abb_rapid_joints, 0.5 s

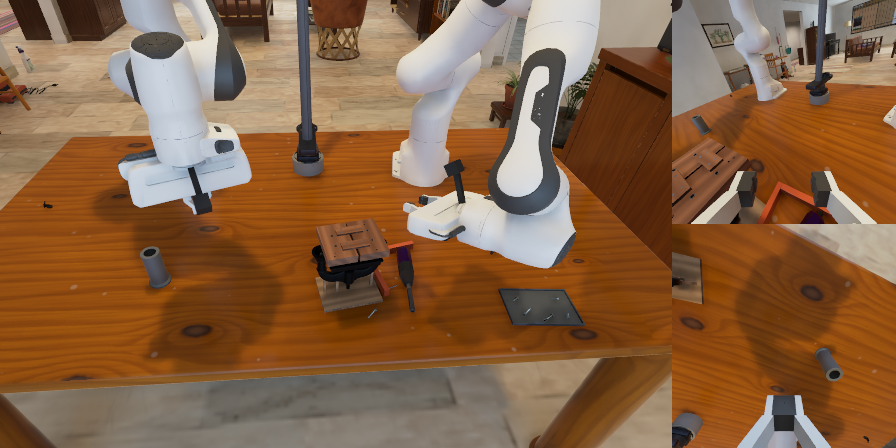R joints 3 -3 16 137 1 46 -4, 519 -201 238, -1 0 -100, 37 -93 0, 0. L joints -28 34 27 115 35 100 20, 467 226 187, -71 -69 -15, -66 72 -20, 45. Camera 1118 3 669, -78 6 -63, 7 100 1
T_ROB_R: MoveAbsJ [3.1,-3.1,15.9,137.2,1.3,46.0,-3.7], vmax, fine, tool0;
T_ROB_R: g_MoveTo 0.0;
T_ROB_L: MoveAbsJ [-28.1,33.8,27.1,115.3,35.3,100.3,19.9], vmax, fine, tool0;
T_ROB_L: g_MoveTo 45.1;

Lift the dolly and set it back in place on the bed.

T_ROB_R: g_MoveTo 1.5;
T_ROB_L: MoveAbsJ [-27.2,26.7,30.5,119.0,34.2,90.5,5.5], vmax, fine, tool0;
T_ROB_L: g_MoveTo 80.0;
